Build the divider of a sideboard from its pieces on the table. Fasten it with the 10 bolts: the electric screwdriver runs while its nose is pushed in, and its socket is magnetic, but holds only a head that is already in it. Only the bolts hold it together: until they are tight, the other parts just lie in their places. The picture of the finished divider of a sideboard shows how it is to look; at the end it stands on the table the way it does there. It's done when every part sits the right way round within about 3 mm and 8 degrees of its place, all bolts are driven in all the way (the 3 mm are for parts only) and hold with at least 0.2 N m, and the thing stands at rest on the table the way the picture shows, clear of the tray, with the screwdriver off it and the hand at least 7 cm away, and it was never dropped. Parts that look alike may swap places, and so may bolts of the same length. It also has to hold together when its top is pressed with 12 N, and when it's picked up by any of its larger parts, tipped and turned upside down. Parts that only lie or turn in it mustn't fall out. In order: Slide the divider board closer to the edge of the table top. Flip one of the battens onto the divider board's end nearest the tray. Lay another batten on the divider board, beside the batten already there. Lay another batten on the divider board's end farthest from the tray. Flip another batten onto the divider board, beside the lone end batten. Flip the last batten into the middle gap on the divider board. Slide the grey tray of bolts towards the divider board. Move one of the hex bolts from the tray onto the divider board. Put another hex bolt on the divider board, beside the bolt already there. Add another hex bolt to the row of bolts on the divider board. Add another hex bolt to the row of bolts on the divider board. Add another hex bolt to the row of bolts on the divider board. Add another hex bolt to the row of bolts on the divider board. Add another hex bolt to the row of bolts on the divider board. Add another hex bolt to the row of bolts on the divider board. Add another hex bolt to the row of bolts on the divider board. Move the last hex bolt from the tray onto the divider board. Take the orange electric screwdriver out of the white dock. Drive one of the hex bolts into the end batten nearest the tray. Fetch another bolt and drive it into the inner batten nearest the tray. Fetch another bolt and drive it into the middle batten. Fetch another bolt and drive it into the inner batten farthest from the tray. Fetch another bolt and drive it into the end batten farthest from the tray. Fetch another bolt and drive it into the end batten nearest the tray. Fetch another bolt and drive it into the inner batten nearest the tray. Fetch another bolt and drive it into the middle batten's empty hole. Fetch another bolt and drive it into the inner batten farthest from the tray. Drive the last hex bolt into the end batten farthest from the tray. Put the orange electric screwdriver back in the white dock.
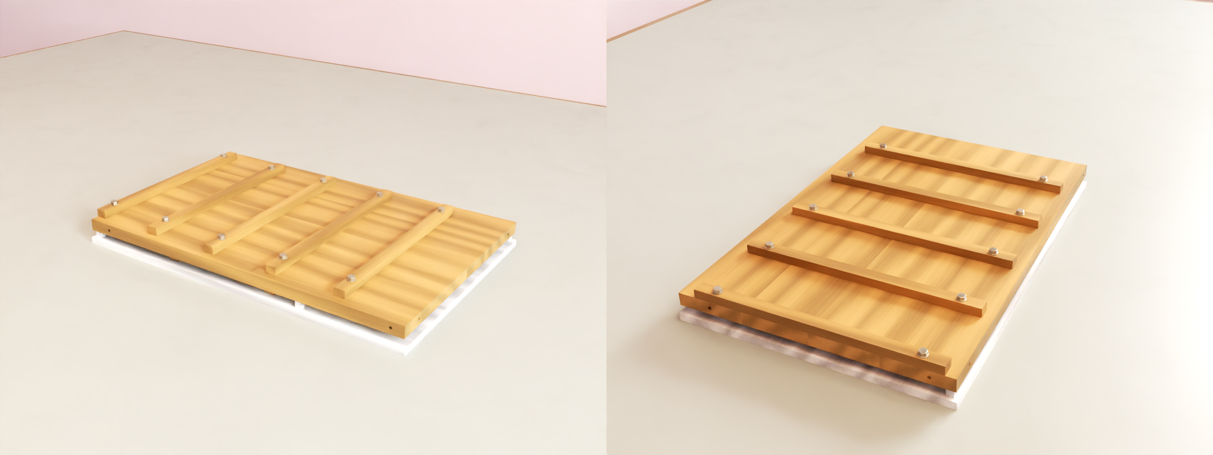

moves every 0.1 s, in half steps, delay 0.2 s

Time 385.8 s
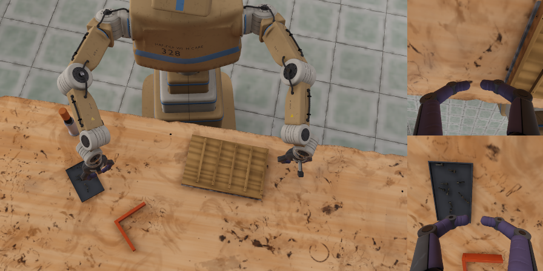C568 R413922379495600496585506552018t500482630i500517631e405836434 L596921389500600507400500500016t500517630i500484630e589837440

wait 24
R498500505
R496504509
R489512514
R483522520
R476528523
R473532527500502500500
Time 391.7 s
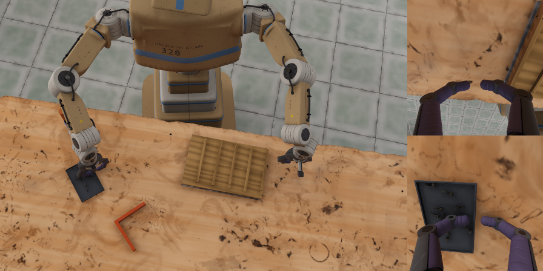C568 R405936385495600496586507551018t500482629i500517631e394846436 L596921389500600507400500500016t500517630i500484630e588837440

R503498505500502500500
R505498506500504500500t500499502
R511500508500504500500
R514500511500506500500
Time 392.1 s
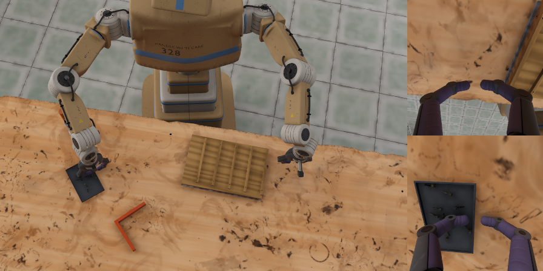C568 R406936385495600496586507550019t500481630i500517631e394846436 L596921389500600507400500500016t500517630i500484630e588837440

R519500511502508499500t500500501
R523500511502510499500
R529500512499512498500
R534502514499512498500t500505499
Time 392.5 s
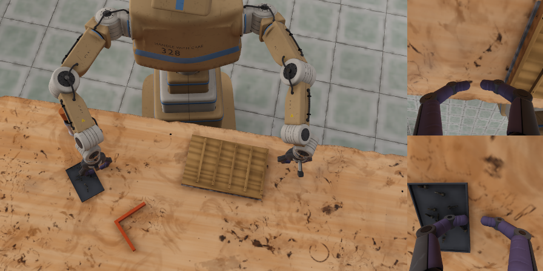C568 R408936386494600496589507546022t500479631i500517631e394846436 L596921389500600507400500500016t500517630i500484630e588837440

R539502516502512499500t500510498
R545502518504512498500t500512497
R543502519501512497500t500513496
R538500517501510497500t500511496
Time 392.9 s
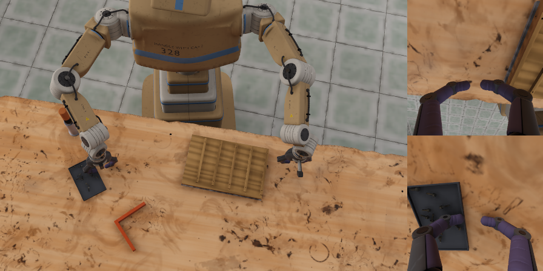C568 R414935388493600496593508537026t500475633i500517631e395846435 L596921389501600507400501500016t500517630i500484630e588837440

R538498517501510497500t500511496
R539498514501510497500t500510496
R539498514500510500500
R537498515500510500500
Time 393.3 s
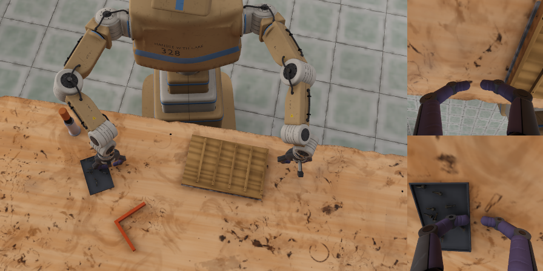C568 R421935391494600497595507530018t500483631i500517631e397847434 L596921389501600507400501500016t500517630i500484630e589837440

R537498515500508500500t500504497
R536498513502508499500t500503497
R537500515501508497500t500502497
R537500515499506498500
